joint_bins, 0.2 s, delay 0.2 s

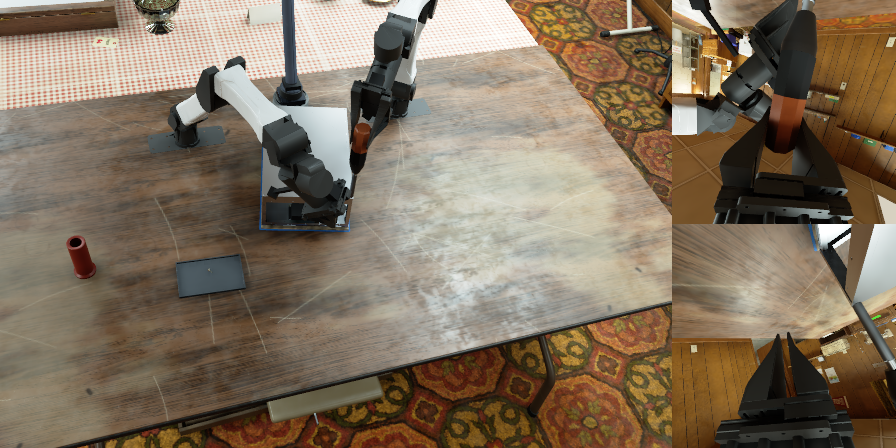R joints 21 41 51 57 60 -24, 524 -46 901, 24 63 -74, -83 53 19, 10. L joints 35 0 90 20 90 0, 451 25 1068, 77 -55 -33, 58 82 -1, 34. Camera 1401 -410 2071, -58 25 -78, 29 95 9

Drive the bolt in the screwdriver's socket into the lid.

128 128 128 128 128 128 33 128 128 128 128 128 128 77
